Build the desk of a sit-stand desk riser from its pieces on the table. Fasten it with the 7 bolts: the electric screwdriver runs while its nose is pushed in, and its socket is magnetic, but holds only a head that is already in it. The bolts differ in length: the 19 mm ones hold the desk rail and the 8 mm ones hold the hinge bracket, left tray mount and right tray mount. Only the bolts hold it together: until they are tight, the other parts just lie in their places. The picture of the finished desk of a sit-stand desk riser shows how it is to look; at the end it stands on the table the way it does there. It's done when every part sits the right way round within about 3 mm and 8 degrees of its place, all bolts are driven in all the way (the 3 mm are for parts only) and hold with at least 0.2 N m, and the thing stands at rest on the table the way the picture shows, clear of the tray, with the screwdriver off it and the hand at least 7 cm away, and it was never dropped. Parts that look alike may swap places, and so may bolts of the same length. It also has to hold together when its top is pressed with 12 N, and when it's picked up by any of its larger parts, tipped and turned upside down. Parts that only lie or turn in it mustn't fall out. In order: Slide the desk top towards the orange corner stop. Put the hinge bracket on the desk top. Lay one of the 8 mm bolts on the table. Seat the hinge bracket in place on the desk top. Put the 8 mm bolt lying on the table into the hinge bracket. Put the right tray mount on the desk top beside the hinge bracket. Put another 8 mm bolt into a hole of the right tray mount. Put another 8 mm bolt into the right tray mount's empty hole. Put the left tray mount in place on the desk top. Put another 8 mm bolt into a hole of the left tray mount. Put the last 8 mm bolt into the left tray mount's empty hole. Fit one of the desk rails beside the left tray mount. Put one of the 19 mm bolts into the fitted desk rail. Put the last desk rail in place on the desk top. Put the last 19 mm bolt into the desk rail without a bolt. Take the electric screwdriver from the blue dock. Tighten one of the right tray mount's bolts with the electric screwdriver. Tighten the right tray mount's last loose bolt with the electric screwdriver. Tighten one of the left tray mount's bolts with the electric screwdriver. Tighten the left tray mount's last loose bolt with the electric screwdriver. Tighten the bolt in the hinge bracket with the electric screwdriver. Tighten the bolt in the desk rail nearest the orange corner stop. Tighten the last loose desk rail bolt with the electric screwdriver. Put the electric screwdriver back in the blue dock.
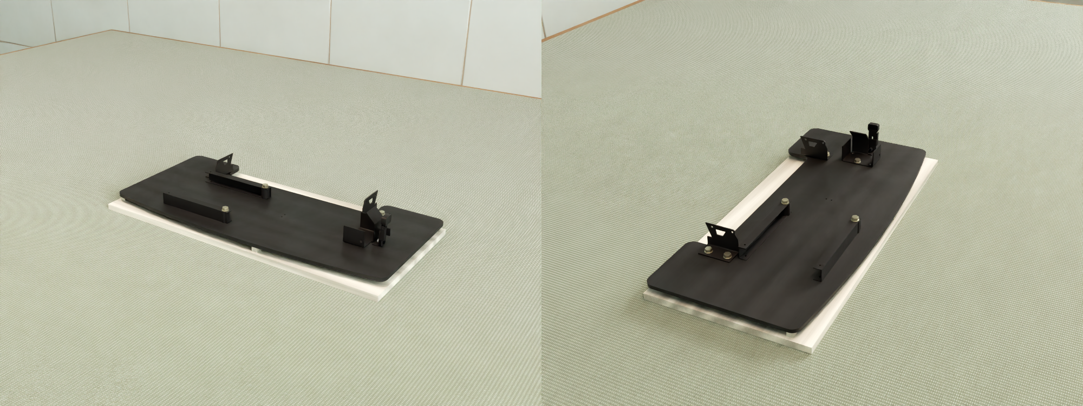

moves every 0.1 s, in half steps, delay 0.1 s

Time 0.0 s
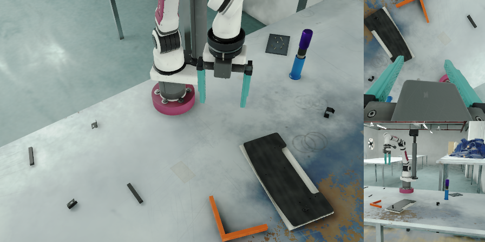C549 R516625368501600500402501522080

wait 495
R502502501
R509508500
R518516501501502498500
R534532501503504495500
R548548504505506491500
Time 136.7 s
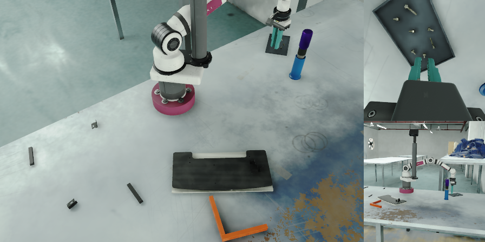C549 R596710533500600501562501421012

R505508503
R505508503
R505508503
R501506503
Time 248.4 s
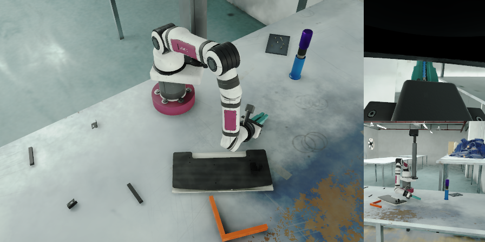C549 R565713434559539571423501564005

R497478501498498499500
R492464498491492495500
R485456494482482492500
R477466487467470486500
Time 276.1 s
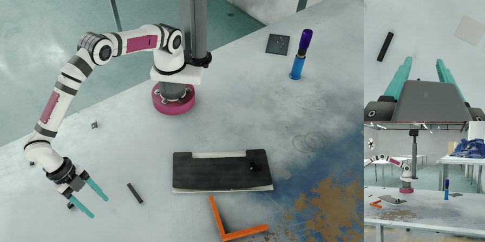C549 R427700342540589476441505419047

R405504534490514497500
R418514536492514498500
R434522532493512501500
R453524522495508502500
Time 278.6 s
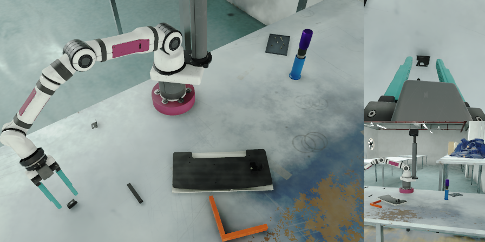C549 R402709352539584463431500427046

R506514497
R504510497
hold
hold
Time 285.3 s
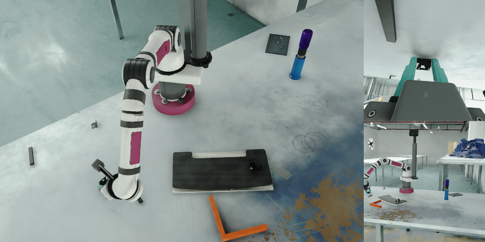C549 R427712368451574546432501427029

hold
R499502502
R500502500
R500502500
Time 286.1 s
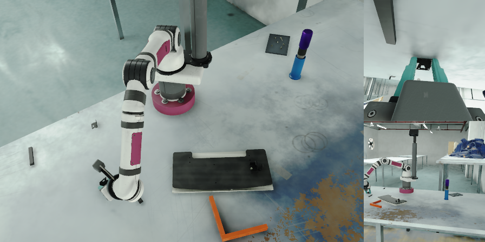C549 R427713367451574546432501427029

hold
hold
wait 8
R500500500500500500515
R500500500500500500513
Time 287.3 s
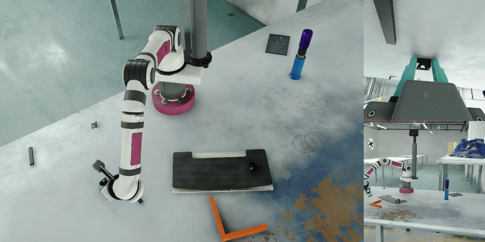C549 R427713367451574546432501427029

hold
hold
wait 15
R502498501
R506492497
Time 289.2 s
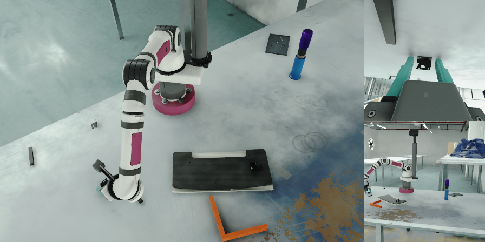C549 R427713367451574546432501427042

R512482491498502499500
R516468488494510499500
R518462489488518498500
R511470497478530494500
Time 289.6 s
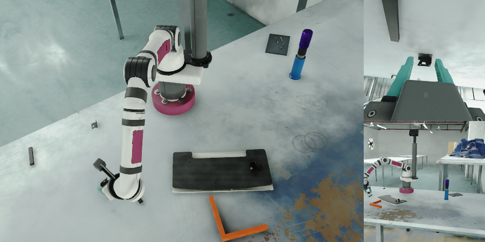C549 R429708366453575546429499430042

R504482509471542495493
R499490513466552495500
R498494512463558493500
R497494510463562493500
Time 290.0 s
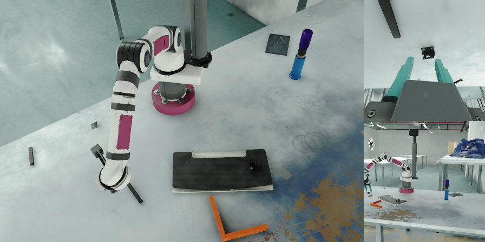C549 R430704367470586540410489457035

R498494508464564496500
R497492505464566496500
R495492502464568496493
R491490500466572495500
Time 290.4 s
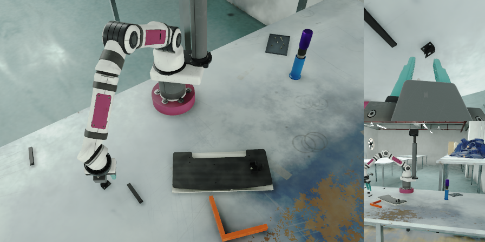C549 R429703369489596525401487506029

R487492499468572496497
R485502498472566496500
R485514498477558496500
R489518499483542497500
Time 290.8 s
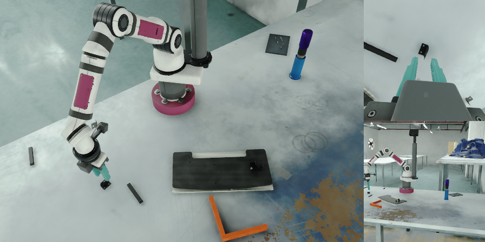C549 R426702369498600508413495550025

R493516501489526499500
R496510500496512500500
R498504499497504501500
hold
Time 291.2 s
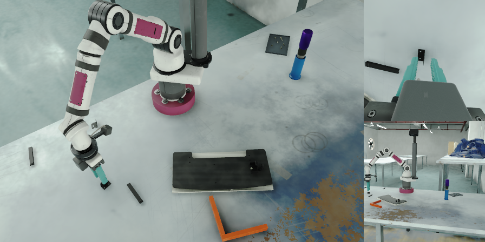C549 R424705369500600499427501568025

hold
R500500500
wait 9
R500504500
R500510500500500500493
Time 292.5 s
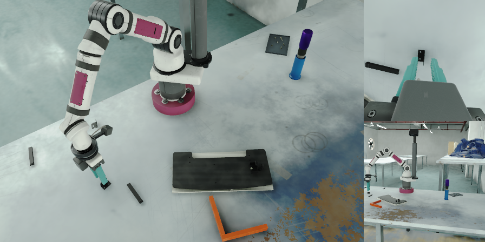C549 R424705369500600499427501568025

R502518501
R502522501
R500526500500500500493
R500526500
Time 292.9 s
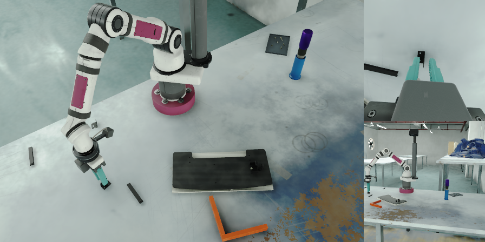C549 R425709369500600499427501568018

R500520500
R500514500
R500510500
R500506500
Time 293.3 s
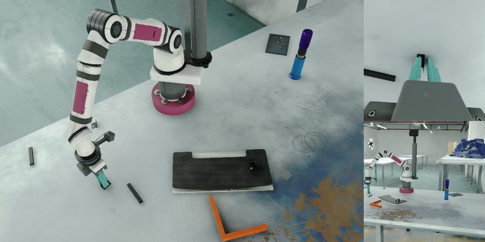C549 R425713369500600499427501568011

hold
R500500500
R500500500500500500496
hold
hold
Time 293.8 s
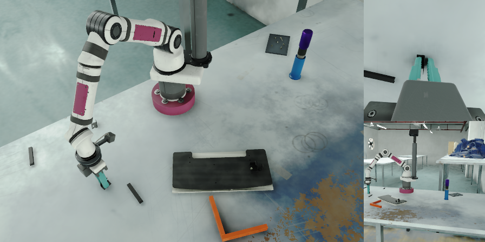C549 R425714369500600499427501568007

R500500500500500500497
hold
R500500500500500500497
hold
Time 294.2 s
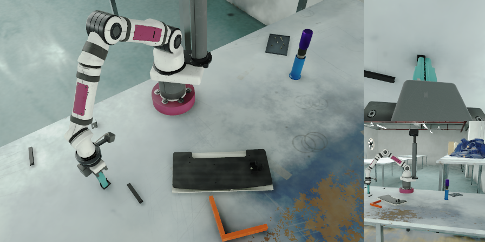C549 R425714369500600499427501568001

hold
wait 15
R500496500
R502484501
R508470498500498500500
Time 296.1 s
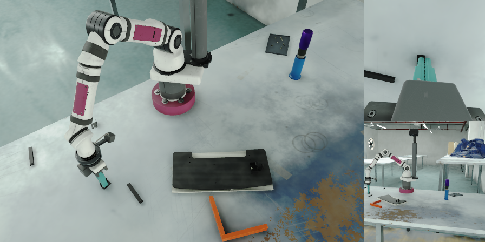C549 R425713369500600499427501568000

R522460489500496500500
R541460480500492500500
R563474474503488499500
R584486469501486498500
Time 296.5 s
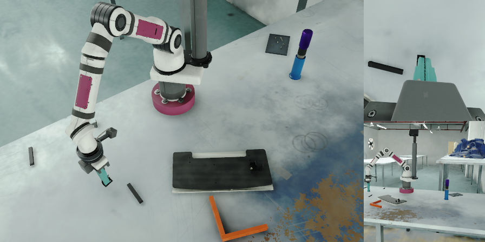C549 R431705366500600499424501565000

R594492468500484500500
R601494472500482500500
R608496476499482497500
R611498482499482497500
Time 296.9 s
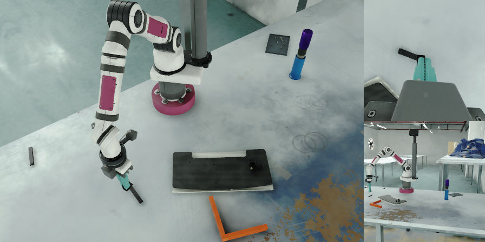C549 R448704361499600500418499557000

R609502490499482497500
R607502498499482497500
R608500504499484497500
R606498507501484498500
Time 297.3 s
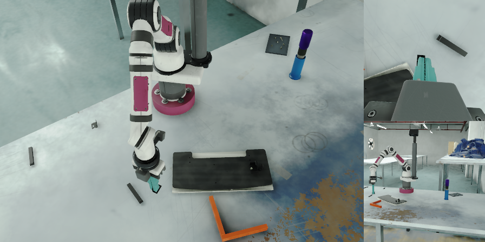C549 R470704358499600499411500546000

R606498511502482497500
R603498517500482496500
R603496521499482497500
R603494526501482498500
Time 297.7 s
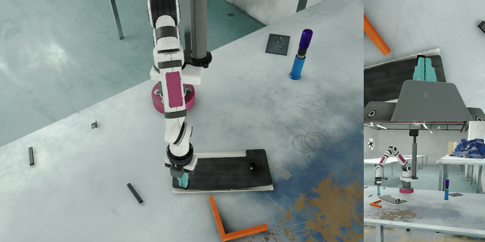C549 R495703361500600499406500533000

R601496532502482497500
R598498537502482497500
R595498544501482498500
R591498547501482498500
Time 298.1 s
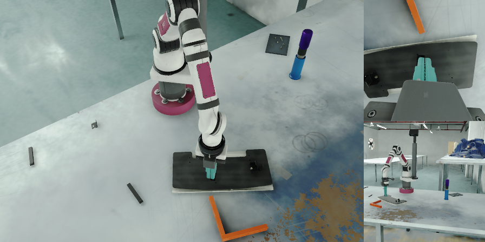C549 R513702367500600500402500522000

R588498552499482497500
R582500553502484497500
R574506553502484497500
R562514549501486498500
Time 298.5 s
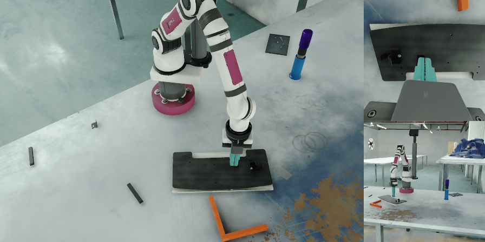C549 R531702377500600499400500509000

R545526542501490498500
R529534530501492498500
R514528515
R504518505
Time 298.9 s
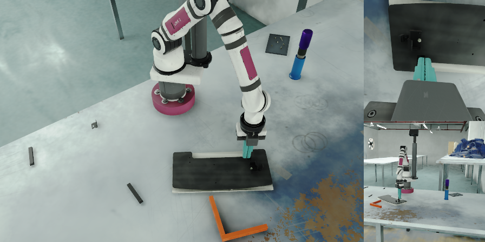C549 R541706385500600499400500501000

R502508501501500498500
hold
hold
hold
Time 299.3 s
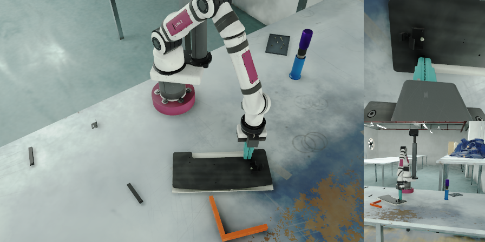C549 R542709386501600500400501501000

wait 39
R498502499
R499504497499500502500
hold
hold
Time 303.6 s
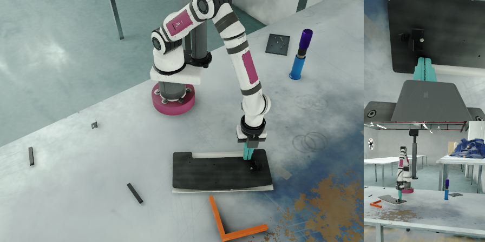C549 R541709386500600499400500500000

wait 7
R500502500
R500504500
hold
hold
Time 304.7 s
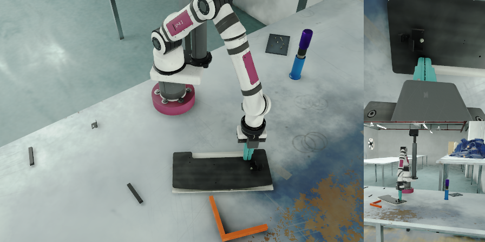C549 R541710386500600499400500501000

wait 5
R500500500500500500514
R500500500500500500510
hold
hold
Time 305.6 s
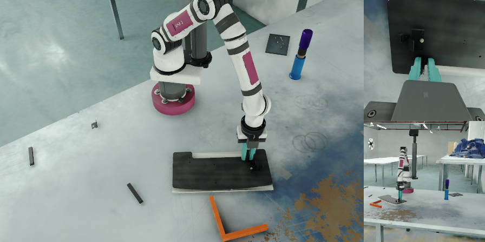C549 R541710386500600499400500501010

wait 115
R500492500
R499480502
R499466502
R502456501
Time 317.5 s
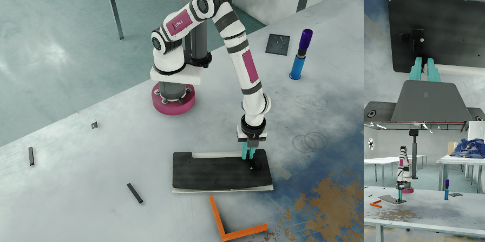C549 R541707386500600499400500501010

R511464509502498501500
R524478523501494503500
R541492541501488503500
R556496559501484503500
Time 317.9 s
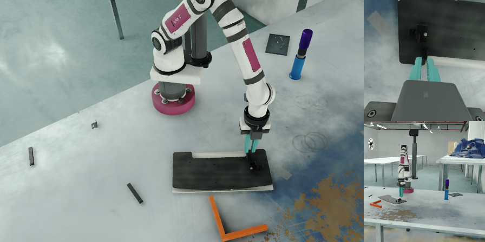C549 R544701388499600500400499499010

R564496575501482503500
R563496584501480503500
R557498587503480504500
R550498590503480504500
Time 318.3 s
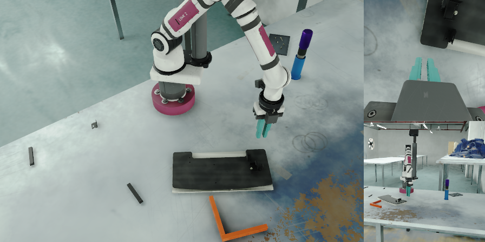C549 R556700402497600499401497486010

R546496594501478503500
R544496598501478503505
R538496599501480503500
R534498599501480503500
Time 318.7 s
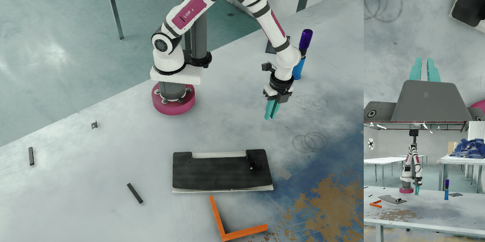C549 R567699424493600497405493470015

R529498599501478503497
R524500601501480503500
R516500603501480503500
R509498602499480502500
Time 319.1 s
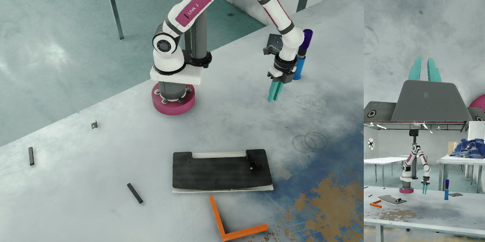C549 R572698442492600495410490458012

R503496600499478502500
R499496600499478502500
R493496602499480502500
R489496602499482502500
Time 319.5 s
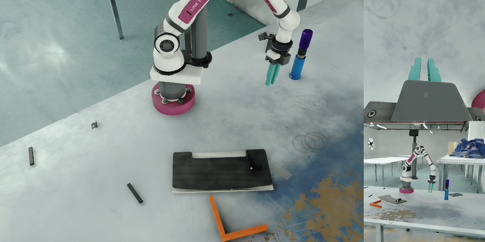C549 R573698462491599491418487445012

R492498599497486501500
R502502595498494499500
R521506592500508496500
R541506590502522492500
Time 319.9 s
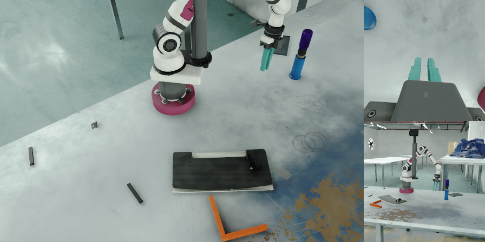C549 R572697485492599487423485438012

R552506587503534490500
R555506586505540491500
R554508588506544490500
R549510592506544490500
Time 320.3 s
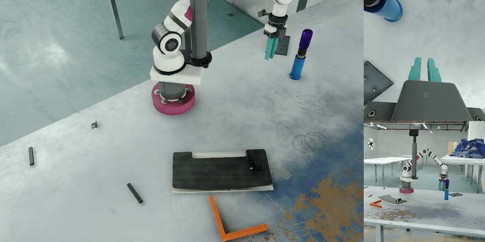C549 R583698503494599489410490458012

R544512593506544490500
R535514593508544491500
R528512594509544492500
R521510592509542492500
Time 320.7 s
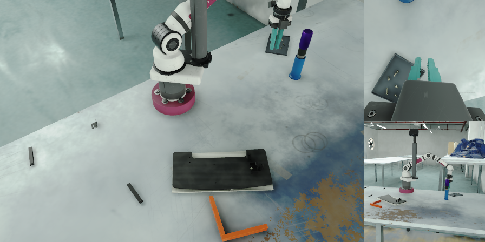C549 R590700520497600492401495485012

R515512587510540494500
R510516577509534496500
R505526556506526497500
R505534535506516497500
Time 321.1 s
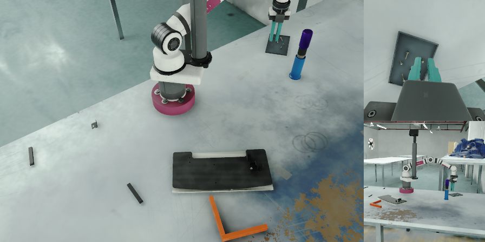C549 R593703537498600498401499512012

R504532518505508498500
R502526508
R501514503
hold
